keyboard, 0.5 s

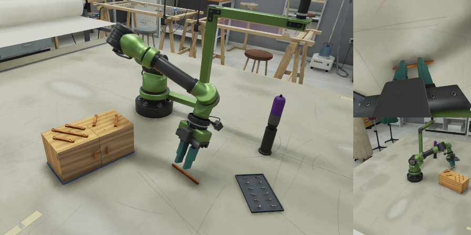R 55 533 639, -25 94 -23, -67 0 74, 26. Camera 1348, 3 51 86, 100 -6 0

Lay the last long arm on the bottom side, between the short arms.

> d1 r3 w5 k4 e32 j8
